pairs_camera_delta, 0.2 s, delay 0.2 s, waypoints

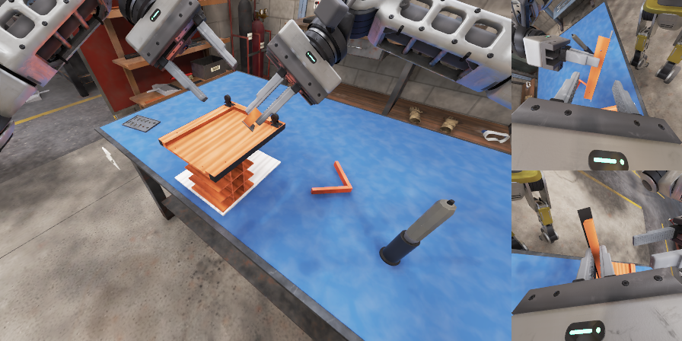R 2 -93 328, -71 68 18, -70 -69 -18, 12. L -66 -149 326, 70 69 18, -71 69 15, 61. Base. Head 0 45. Camera 1284, 0 -71 -71

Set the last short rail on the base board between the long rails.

R: position x=+1 y=+0 z=+0 rotation rx=+0.1 ry=+0.0 rz=-0.1 grip=-12 | L: position x=+8 y=+7 z=+1 rotation rx=+1.0 ry=+1.4 rz=+0.0 grip=+1 | base forward=+0 left=+0 turn_left=+0.0 | head pan=-0.4 tilt=+0.0
